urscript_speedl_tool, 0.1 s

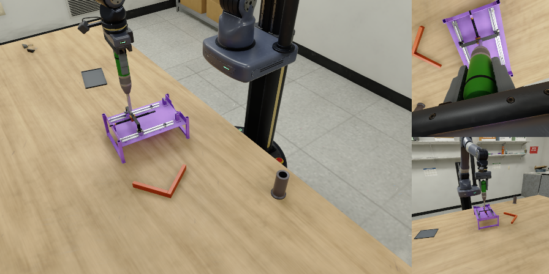R -254 536 910, 0 100 0, -50 -1 86, 37. Base. Camera 842, 1 67 74, 100 -1 0

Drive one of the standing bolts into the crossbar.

speedl(in_tool([0.000, 0.000, 0.000, 0.00, 0.00, 0.00]), a=5)
rq_move(255)
set_base([0.000, 0.000, 0.00])
